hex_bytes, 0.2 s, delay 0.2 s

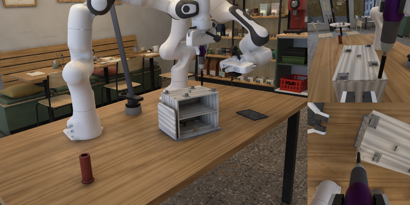R 228 207 1486, 0 100 0, -71 0 -70, 36. L 346 306 1474, -90 16 -40, -41 0 91, 10. Camera 1343, -2 30 96, 100 6 0

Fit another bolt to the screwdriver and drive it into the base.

7FC802814800800800AA98008007FF800800800E0B
